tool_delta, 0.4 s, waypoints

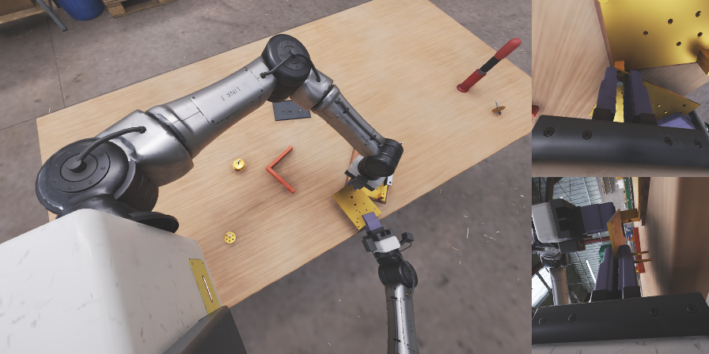R 324 658 127, -31 -1 95, 0 100 1, 3. L 293 638 240, 0 100 0, 78 0 -63, 12. Base. Head 62 68. Camera 697, 0 93 37, 100 0 0

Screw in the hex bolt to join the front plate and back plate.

R500500501500500500498 L501500501500500399500 B500500500
